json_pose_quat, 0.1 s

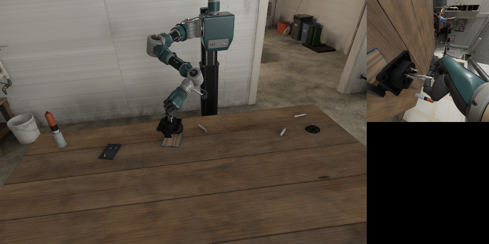R 639 -369 198, -21 -75 -63, 97 -23 -4, 0, tips 16 36 106, 19 56 107, 6 45 63, -10 43 56, -22 42 51. Base. Camera 1581 -350 761, -83 6 -56, 11 99 -6
{"arm": {"position": [0.639, -0.369, 0.198], "rotation": [0.252, 0.704, 0.565, -0.349], "gripper": 0.000, "thumb": [0.016, 0.036, 0.106], "index": [0.019, 0.056, 0.107], "middle": [0.006, 0.045, 0.063], "ring": [-0.010, 0.043, 0.056], "little": [-0.022, 0.042, 0.051]}, "base": [0.000, 0.000, 0.000]}

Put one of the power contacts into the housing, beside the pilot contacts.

{"arm": {"position": [0.641, -0.370, 0.197], "rotation": [0.242, 0.698, 0.570, -0.360], "gripper": 0.001, "thumb": [0.018, 0.041, 0.103], "index": [0.020, 0.051, 0.104], "little": [-0.021, 0.042, 0.052]}}
